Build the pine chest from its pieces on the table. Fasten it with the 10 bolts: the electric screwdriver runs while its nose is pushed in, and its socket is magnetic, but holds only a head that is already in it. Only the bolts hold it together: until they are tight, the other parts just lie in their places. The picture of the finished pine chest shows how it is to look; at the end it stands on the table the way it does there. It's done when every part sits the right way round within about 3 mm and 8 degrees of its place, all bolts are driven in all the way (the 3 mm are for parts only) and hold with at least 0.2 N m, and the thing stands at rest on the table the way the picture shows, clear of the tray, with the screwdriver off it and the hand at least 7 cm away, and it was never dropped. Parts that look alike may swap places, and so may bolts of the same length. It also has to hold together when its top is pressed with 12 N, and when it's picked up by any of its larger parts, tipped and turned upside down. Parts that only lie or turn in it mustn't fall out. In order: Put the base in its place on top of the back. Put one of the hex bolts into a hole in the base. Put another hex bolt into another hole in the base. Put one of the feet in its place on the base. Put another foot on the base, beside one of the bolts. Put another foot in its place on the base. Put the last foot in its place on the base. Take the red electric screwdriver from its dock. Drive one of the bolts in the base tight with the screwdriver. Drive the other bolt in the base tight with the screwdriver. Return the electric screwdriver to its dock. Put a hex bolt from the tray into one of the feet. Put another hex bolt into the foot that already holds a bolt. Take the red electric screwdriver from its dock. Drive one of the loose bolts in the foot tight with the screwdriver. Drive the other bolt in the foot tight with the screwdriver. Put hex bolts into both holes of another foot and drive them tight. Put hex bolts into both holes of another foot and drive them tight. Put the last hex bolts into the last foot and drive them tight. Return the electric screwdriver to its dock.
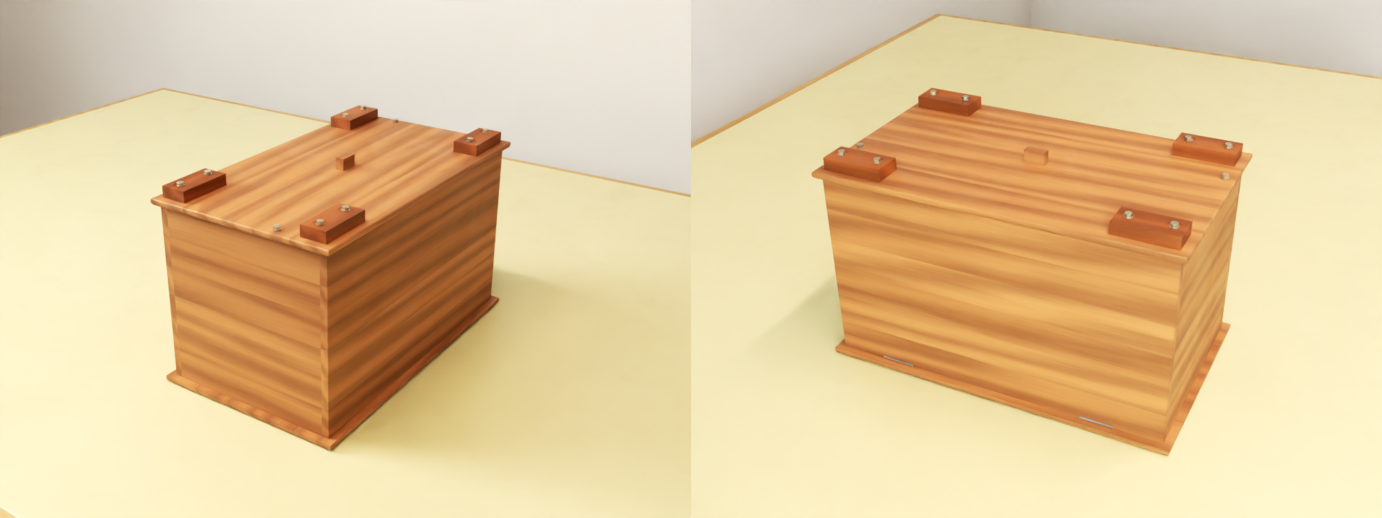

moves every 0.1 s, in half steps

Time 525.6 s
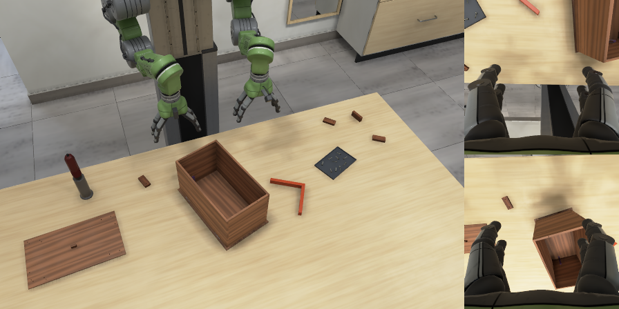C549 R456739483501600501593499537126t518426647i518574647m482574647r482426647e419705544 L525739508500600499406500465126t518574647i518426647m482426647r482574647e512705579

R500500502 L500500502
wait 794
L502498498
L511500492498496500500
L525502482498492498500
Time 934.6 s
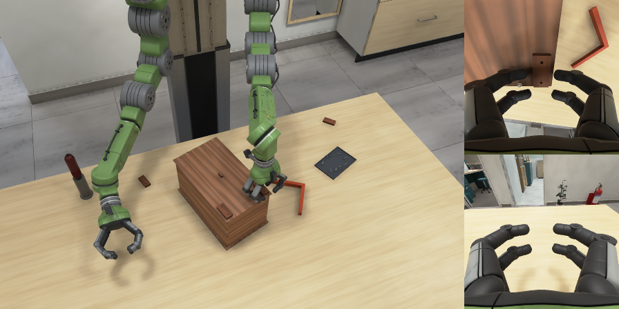C549 R427762378535526410407500464033t518475631i518524630m482525631r482476630e423722506 L531756433508600495579497561037t518525630i518471632m482476630r482524630e526697513

L521462520500496500500i500501499m500499500
L543460537500492500500i500503498e518512523
L561468550500490500500i500504498
L573484563500488500500i500503499
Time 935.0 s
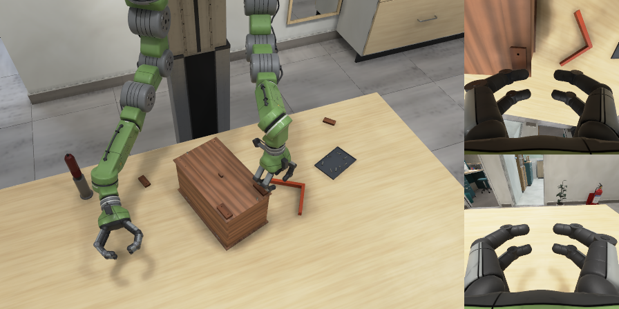C549 R427762378535526410407501464033t518475631i518524630m482525631r482476630e423723507 L540749440508599494576497566034t518525630i518474630m482475630r482524630e529700518

L580496566500488500500t500501500i500501500r500501500
L584510570500488500500
L583516572502490500500
L583520572502490500500
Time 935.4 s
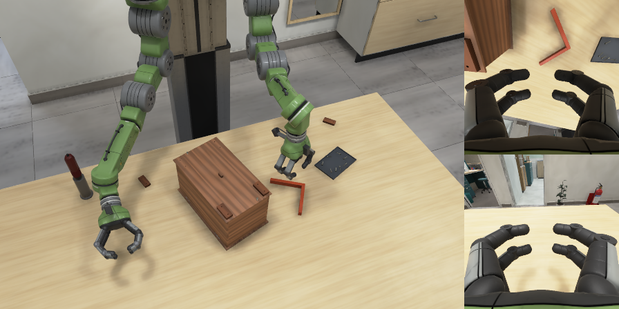C549 R427762378535526410407500464033t518475631i518524630m482525631r482476630e423723506 L557751454508599494570498571035t518526630i518475630m482475630r482525630e536705530

L586522571502490500500i500499500m500499500
L586524569500492500500
L584522568500492500500
L582524570500492500500e526530537
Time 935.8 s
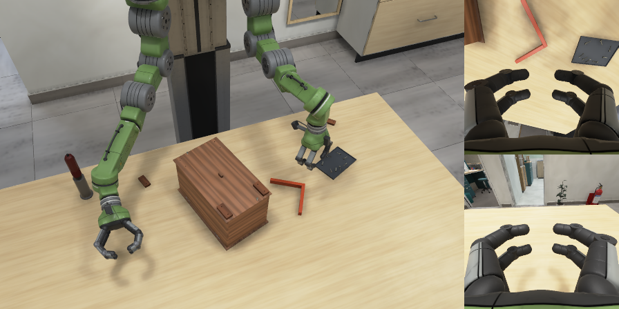C549 R427762378535526410407500464033t518475631i518524630m482525631r482476630e423723506 L575756468508599494566499575036t518526630i518474630m482474630r482525630e542711540

Re501496496 L582526568500492500500
L580530566502492500500
L581526562500490500500
L581532564500490500500
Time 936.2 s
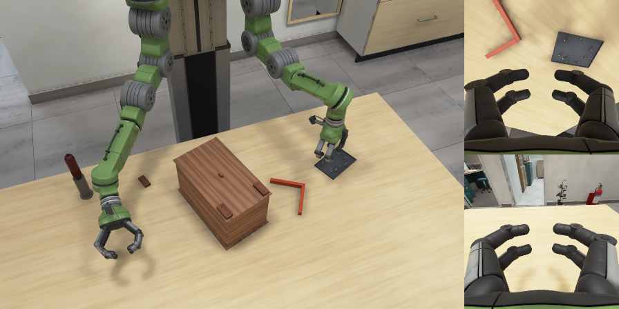C549 R427762378535526410407500464033t518475631i518524630m482525631r482476630e423722506 L592762481508600495561500579036t518526630i518474630m482474630r482525630e547716548

L580536566500492498500
L580538566500492498500
L578538566500492500500
L576538565498490500500
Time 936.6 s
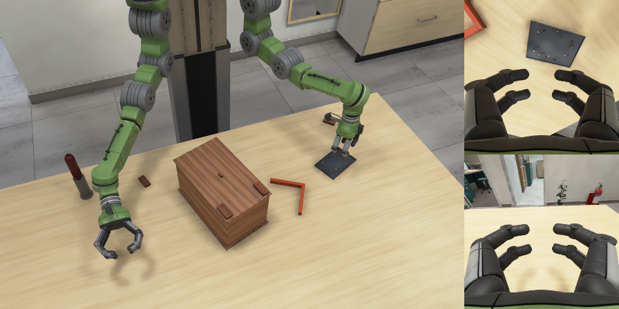C549 R427762378535526410407500464033t518475631i518524630m482525631r482476630e423722506 L609770494508600495556500583036t518526630i518474630m482474630r482525630e553721553

L574540565498490498500
L573546563500490498500
L568550558500490498500
L559552550500490498500
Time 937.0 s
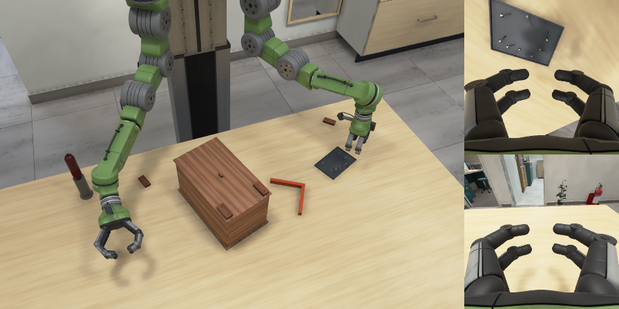C549 R427761378535526410407500464033t518475631i518524630m482525631r482476630e423722506 L623780506508600496550500587036t518526630i518474630m482474630r482525630e558725557

L548550540498490498500
L532538528498492498500
L517526517
L507512507
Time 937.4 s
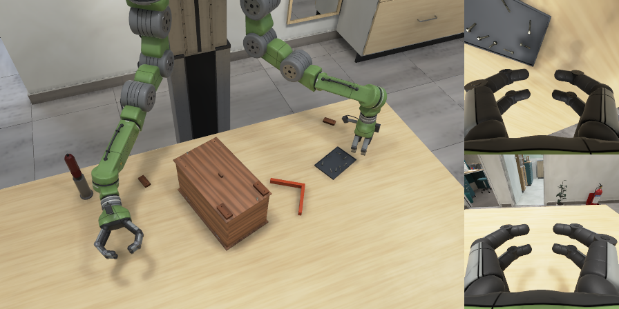C549 R427761378535526410407500464033t518475631i518524630m482525631r482476630e423722506 L630788511508600495546500589036t518526630i518474630m482474630r482525630e562727559

hold
hold
hold
hold
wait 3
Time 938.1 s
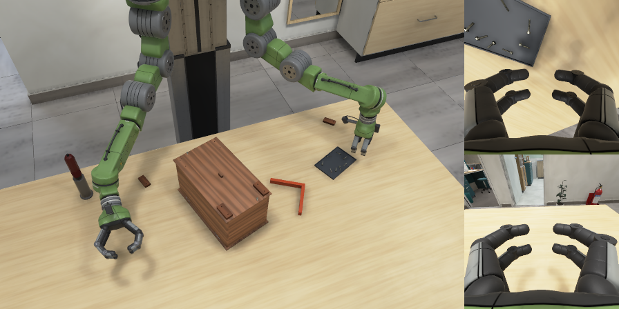C549 R427762378535526410407500464033t518475631i518524630m482525631r482476630e423722506 L630788511509599495546500589036t518526630i518474630m482474630r482525630e562728559

hold
B493500500
B481501500
B466501500
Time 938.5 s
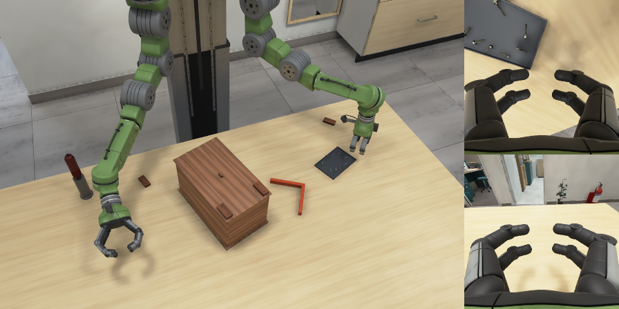C549 R426763380535527410407500464033t518475631i518524630m482525631r482476630e422722509 L629789513509600496546500589036t518526630i518474630m482474630r482525630e560728562

B453501501
B443501501
B439502501
B438502500
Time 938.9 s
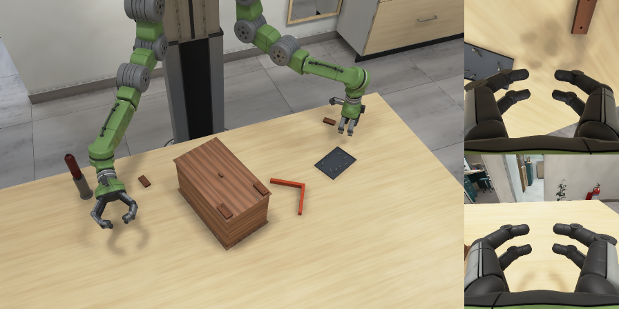C549 R417761405535525410407500464033t518475631i518524630m482525631r482476630e415722530 L620787539509599495546500589036t518526630i518474630m482474630r482525630e553728584

B442501500
B450501500
B461501501
B473501500
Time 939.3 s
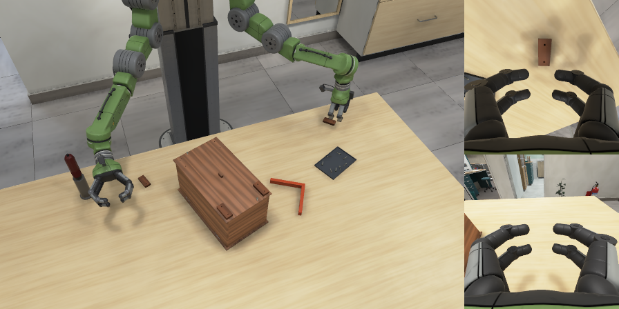C549 R411761424535526410407500464033t518475631i518524630m482525631r482476630e407722550 L614788557509599495546500589036t518526630i518474630m482474630r482525630e546728603

hold
hold
hold
hold
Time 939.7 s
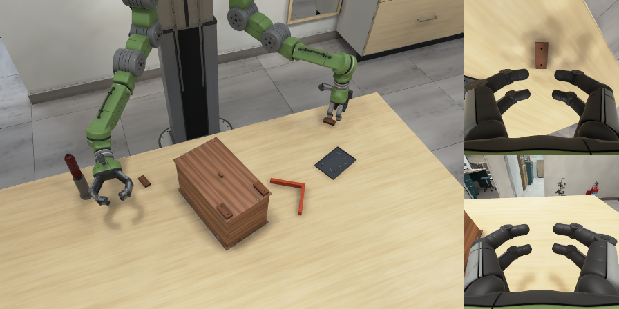C549 R411762424535526410407500464033t518475631i518524630m482525631r482476630e406722553 L614789557509599496546500589036t518526630i518474630m482474630r482525630e545728606

hold
hold
hold
hold
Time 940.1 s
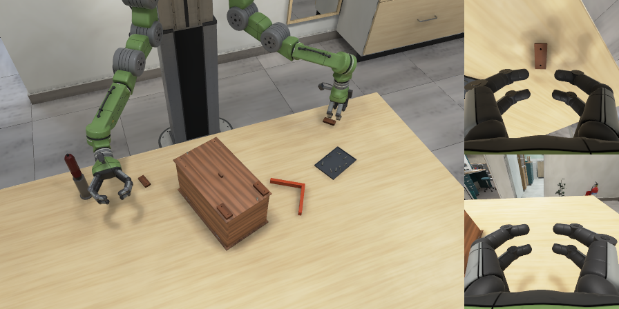C549 R410761425535526410407500464033t518475631i518524630m482525631r482476630e406722553 L613788558509599495546500589036t518526630i518474630m482474630r482525630e545728606

hold
hold
hold
hold
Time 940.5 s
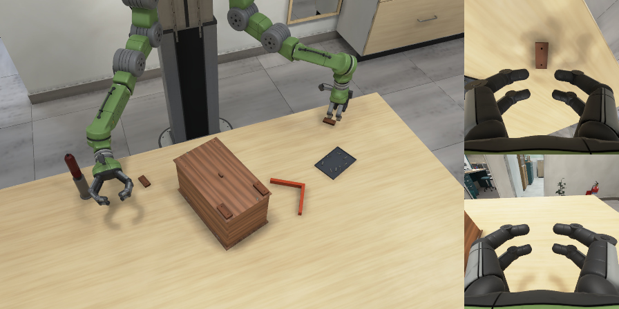C549 R411762424535526410407500464033t518475631i518524630m482525631r482476630e406722553 L613788558509599495546500589036t518526630i518474630m482474630r482525630e545728606

hold
hold
hold
hold
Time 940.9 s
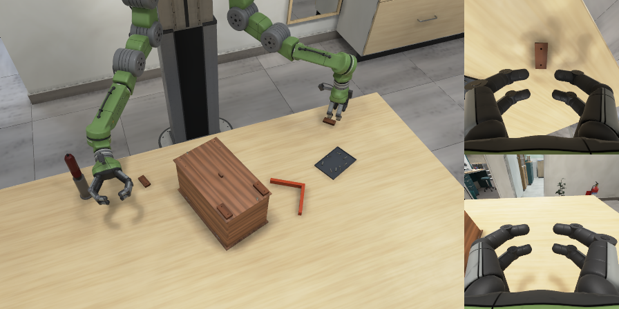C549 R411762424535526410407500464033t518475631i518524630m482525631r482476630e406722553 L613788558509599495546500589036t518526630i518474630m482474630r482525630e545728606

hold
L500502502
L498510502
L496518501
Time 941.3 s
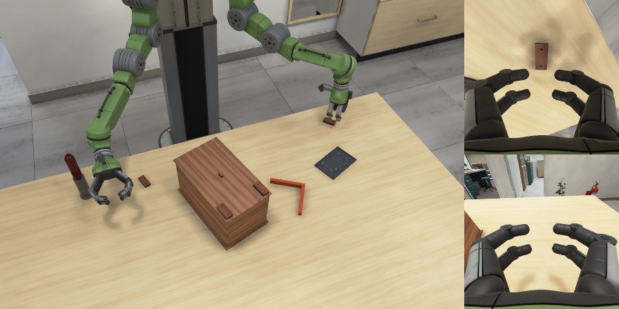C549 R411761424535526410407500464033t518475631i518524630m482525631r482476630e406722553 L613789558509599495546500589036t518526630i518474630m482474630r482525630e545728606

L496526501
L496528501
L498524500
L498516500500500500500
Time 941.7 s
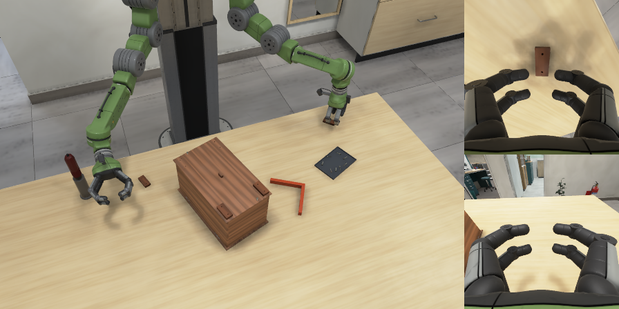C549 R411762424535526410407500464033t518475631i518524630m482525631r482476630e406722553 L613795558509599495546500589036t518526630i518474630m482474630r482525630e545730606

hold
hold
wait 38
L500500502
L499506504
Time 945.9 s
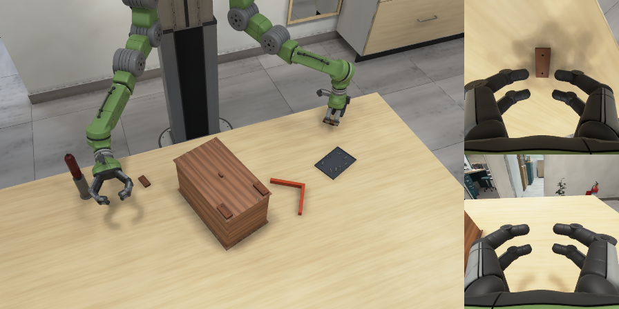C549 R411762424535526410407500464033t518475631i518524630m482525631r482476630e406722553 L613796558509600495546500589036t518526630i518474630m482474630r482525630e545730606

L499512504
L500520502
L500524502500498500500
L500522502
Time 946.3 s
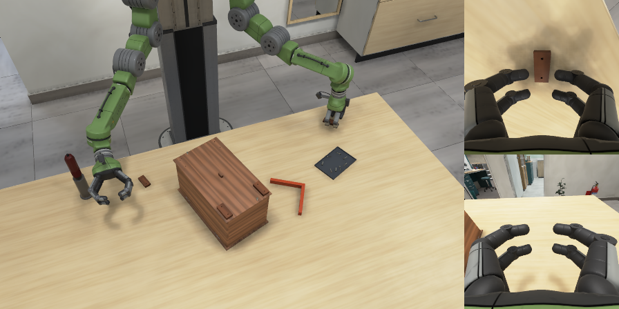C549 R411762424535526410407500464033t518475631i518524630m482525631r482476630e406722553 L613800558509600496545500589036t518526630i518474630m482474630r482525630e545731606

L500518502
L498512502
L498506502
hold
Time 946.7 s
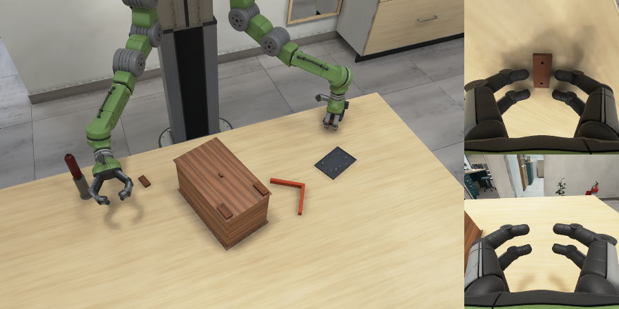C549 R411762424535526410407500464033t518475631i518524630m482525631r482476630e406722553 L613803558509600496545500589036t518526630i518474630m482474630r482525630e545732606

L500500502t500495500i500504500m500504500r500496500
Lt500490500i500510500m500510500r500490500
Lt500489500i500512500m500512500r500488500
Lt500502499i500501499m500501499r500499499
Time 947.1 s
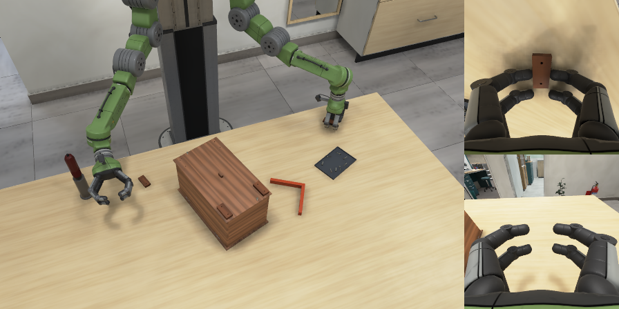C549 R411762424535526410407500464033t518475631i518524630m482525631r482476630e406722553 L613803558509600496545500589021t518517631i518481631m482482631r482517631e545732606

Lt500502498i500502498m500501498r500499498
Lt500499497i500505496m500503497r500497497
Lt500494498i500508497m500507497r500493497
Lm500506498r500494498
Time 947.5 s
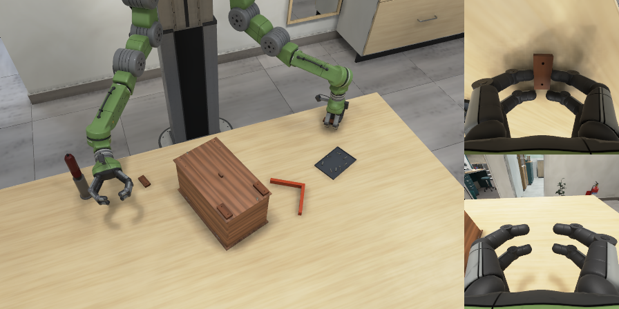C549 R411762424535526410407500464033t518475631i518524630m482525631r482476630e406722553 L613803558509600496545500589020t518519629i518483629m482486628r482514628e545732606

Lt500494499i500507498m500504499r500496499
Li500508498m500503500r500497500
Lt500494498i500509497
Lr500498500e503484496
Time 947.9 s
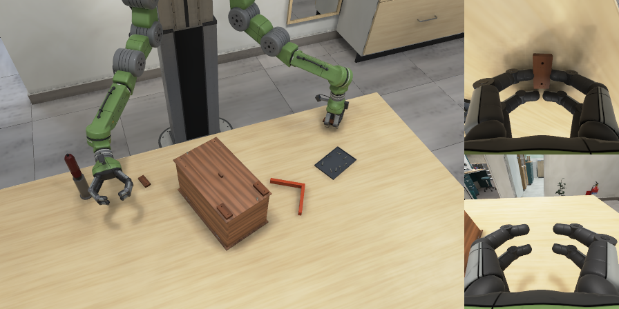C549 R411762424535526410407500464033t518475631i518524630m482525631r482476630e406722553 L613803558509600496545500589019t518518630i518482630m482490627r482509627e545732606

Lm500501500
hold
hold
hold
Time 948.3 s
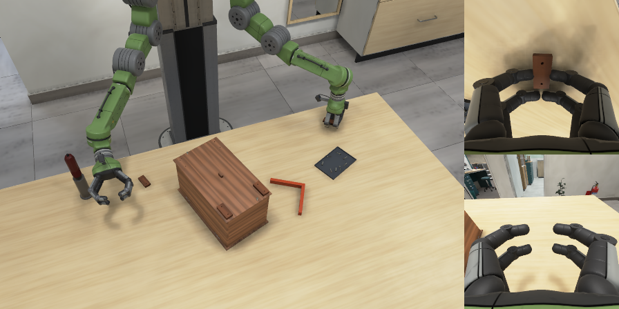C549 R411762424535526410407500464033t518475631i518524630m482525631r482476630e406721552 L613803558509600496545500589019t518517630i518482630m482491627r482508627e545730606

hold
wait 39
L498496502
L496490499
L489480494500502500500
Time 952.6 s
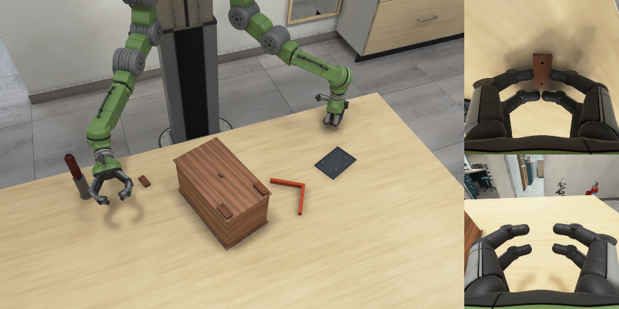C549 R411762424535526410407500464033t518475631i518524630m482525631r482476630e406721552 L612802558509600496545500589019t518518630i518482630m482491627r482508627e545730606

L476466486500506500500
L458456473500508500500
L440454460500510500500
L427454450500510500500
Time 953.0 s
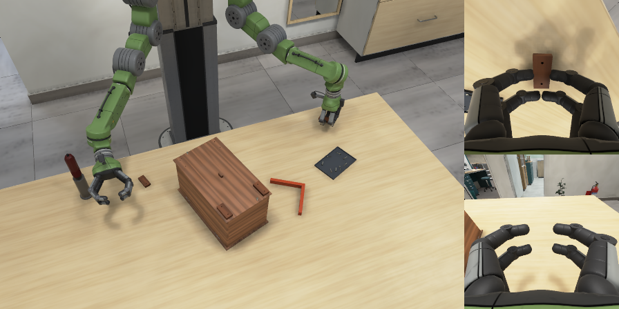C549 R411761424535526410407500464033t518475631i518524630m482525631r482476630e406721553 L604794552509599495550500587019t518517630i518482630m482491627r482508627e540729606

L420454444500510502500
L418454442500510502500
L416458442500508502500
L418462444500508502500
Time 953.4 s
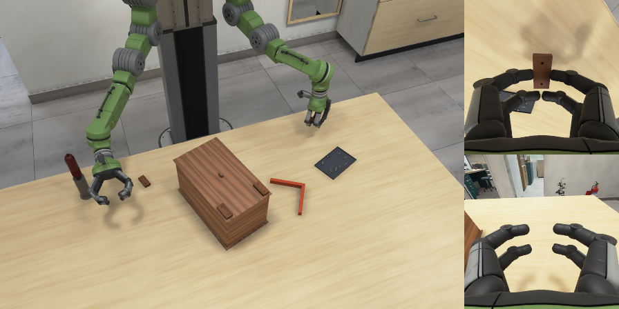C549 R411762424535526410407500464033t518475631i518524630m482525631r482476630e406721552 L589786542509599495555500584019t518517630i518482630m482491627r482508627e532726603

L418460446500508502500
L418458446500508502500
L418460446500508502500
L418462444500508502500
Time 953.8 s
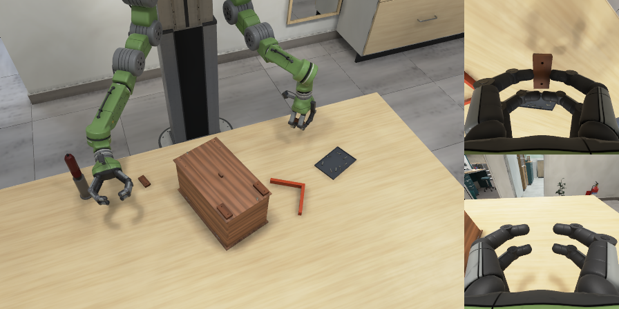C549 R410762424535526410407500464033t518475631i518524630m482525631r482476630e406721552 L570777529509599494560500580019t518517630i518482630m482491627r482508627e527723600

L418464444500506502500
L420464444500506502500
L418466444500508502500
L420466442500508502500
